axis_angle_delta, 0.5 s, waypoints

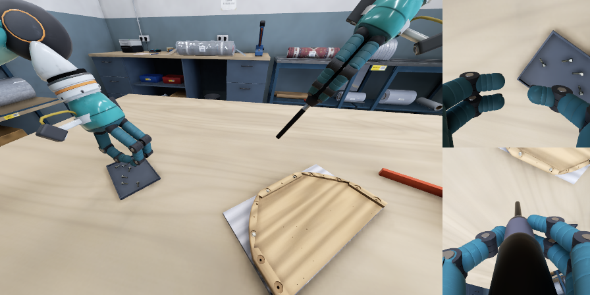R 535 -115 216, -3 43 -90, -92 34 19, 18, tips 0 -17 144, 12 19 146, -12 18 146. L 394 253 80, 0 -30 -95, 12 95 -30, 21, tips 0 20 129, 12 -19 130, -12 -19 130. Base. Head 12 36. Camera 194 18 298, 79 16 -59, 20 -98 0

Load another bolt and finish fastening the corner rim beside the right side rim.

right position: 0.0 0.0 0.1; rotation: -0.25 -0.71 -0.66 0.3; gripper: 0.4; thumb: 0.0 2.8 -1.6; index: 0.0 -2.7 -1.3; middle: 0.0 -2.2 -1.0
left position: 1.6 5.8 -4.3; rotation: 0.53 -0.15 -0.84 31.1; gripper: 0.0; thumb: 0.0 -2.0 -0.9; index: 0.0 1.6 -0.7; middle: 0.0 1.6 -0.7
base: 0.0 0.0 0.0
head: -0.1 0.0
